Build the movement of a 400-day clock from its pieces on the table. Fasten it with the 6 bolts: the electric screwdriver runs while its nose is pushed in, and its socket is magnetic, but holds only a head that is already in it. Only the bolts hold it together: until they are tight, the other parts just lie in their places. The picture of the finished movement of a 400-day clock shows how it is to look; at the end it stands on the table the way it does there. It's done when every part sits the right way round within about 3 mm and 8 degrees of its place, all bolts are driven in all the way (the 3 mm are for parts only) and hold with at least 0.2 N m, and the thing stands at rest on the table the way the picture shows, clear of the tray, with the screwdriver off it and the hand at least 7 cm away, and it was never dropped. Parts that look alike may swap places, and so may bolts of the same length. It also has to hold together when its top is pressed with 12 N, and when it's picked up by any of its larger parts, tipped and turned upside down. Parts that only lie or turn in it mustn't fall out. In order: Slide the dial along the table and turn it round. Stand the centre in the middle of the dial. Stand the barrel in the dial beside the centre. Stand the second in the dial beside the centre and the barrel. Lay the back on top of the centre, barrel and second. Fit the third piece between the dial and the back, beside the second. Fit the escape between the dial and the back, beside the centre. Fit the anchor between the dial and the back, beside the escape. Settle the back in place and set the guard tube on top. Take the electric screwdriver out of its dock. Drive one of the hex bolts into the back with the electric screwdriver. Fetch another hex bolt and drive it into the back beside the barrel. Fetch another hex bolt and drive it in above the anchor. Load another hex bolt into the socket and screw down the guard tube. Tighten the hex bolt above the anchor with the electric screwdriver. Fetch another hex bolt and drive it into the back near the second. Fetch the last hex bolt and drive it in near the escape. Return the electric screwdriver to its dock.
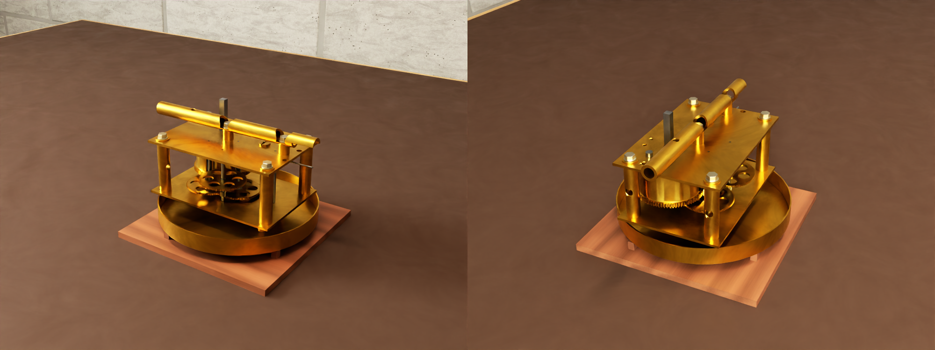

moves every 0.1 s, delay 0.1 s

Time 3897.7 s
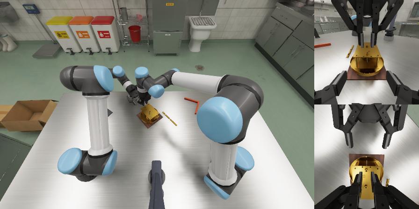C553 R479683388498600502575500566020 L469695400561531427423500436085

L500500500502500502500
L500500500
hold
hold
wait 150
R502499498500505500500
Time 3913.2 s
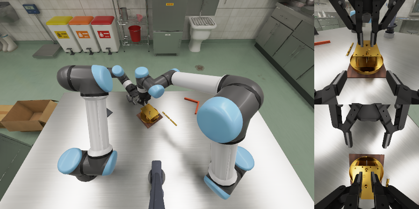C553 R479683388498600502575500566020 L469695400560535428423500436085

R505499494500512500500
R507498492499516500500
R507498491499518500500
R507499492499518500500
R506499492500518499500
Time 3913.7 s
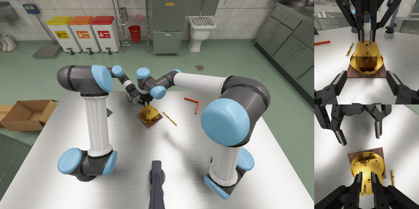C553 R482683384499600502590500545020 L469695400560535428423500436085

R506498492500518499500
R507498491499518500500
R508499491499518500500
R507499491500518500500
R507499492500517500500
